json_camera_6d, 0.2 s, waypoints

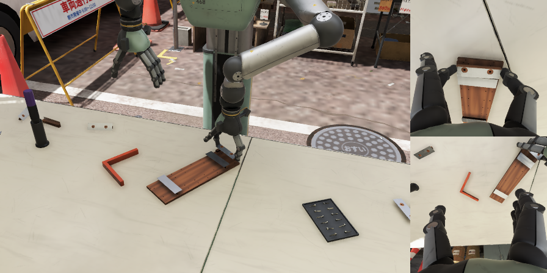R -205 -181 1148, -1 83 56, 95 17 -24, 126, tips 0 -75 145, 23 74 147, 0 74 147, -23 74 147. L 76 44 1317, -4 79 61, 64 49 -59, 81, tips 0 51 145, 23 -87 142, 0 -48 147, -23 -87 142. Base. Camera 808, 1 -83 -56
{"right": {"position": [-0.205, -0.181, 1.148], "rotation": [0.297, -0.531, 0.793, 0.955, 0.171, -0.243], "gripper": 0.126, "thumb": [0.000, -0.075, 0.145], "index": [0.023, 0.074, 0.147], "middle": [0.000, 0.074, 0.147], "ring": [-0.023, 0.074, 0.147]}, "left": {"position": [0.076, 0.044, 1.317], "rotation": [0.767, -0.370, 0.524, 0.641, 0.488, -0.593], "gripper": 0.081, "thumb": [0.000, 0.051, 0.145], "index": [0.023, -0.087, 0.142], "middle": [0.000, -0.048, 0.147], "ring": [-0.023, -0.087, 0.142]}, "base": [0.000, 0.000, 0.000]}

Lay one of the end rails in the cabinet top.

{"right": {"position": [-0.205, -0.180, 1.148], "rotation": [0.298, -0.530, 0.794, 0.955, 0.171, -0.244], "gripper": 0.126, "thumb": [0.000, -0.075, 0.145], "index": [0.023, 0.074, 0.147], "middle": [0.000, 0.074, 0.147], "ring": [-0.023, 0.074, 0.147]}, "left": {"position": [0.077, 0.048, 1.319], "rotation": [0.761, -0.376, 0.529, 0.648, 0.475, -0.595], "gripper": 0.067, "thumb": [0.000, 0.039, 0.145], "index": [0.023, -0.088, 0.139], "middle": [0.000, -0.031, 0.146], "ring": [-0.023, -0.088, 0.139]}, "base": [0.000, 0.000, 0.000]}
